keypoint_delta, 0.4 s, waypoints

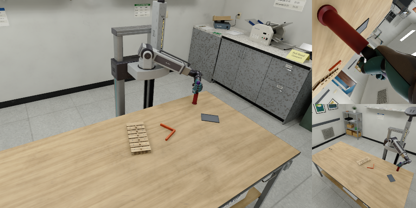R 385 902 1616, -71 10 -70, 70 19 -69, 0, tips 36 64 103, 19 32 74, 5 29 74, -8 26 68, -20 28 66. Base. Camera 1815, 4 55 84, 100 -6 0

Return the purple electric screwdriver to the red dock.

R500504500500500500499501500t498502498i501500496m500500500r500499495l501501486 B500500500
